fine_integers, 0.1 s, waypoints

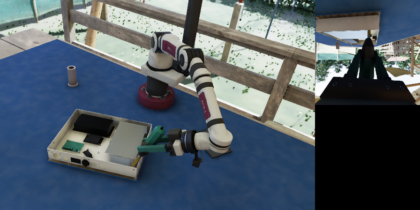R 408 207 137, 20 -87 -44, 98 20 6, 34. Camera 969 546 768, -71 -39 -58, -54 84 9
40768,20693,13690,13747,16236,-7866,3381

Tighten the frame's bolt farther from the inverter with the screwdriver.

40812,20655,13650,13834,16289,-7882,0
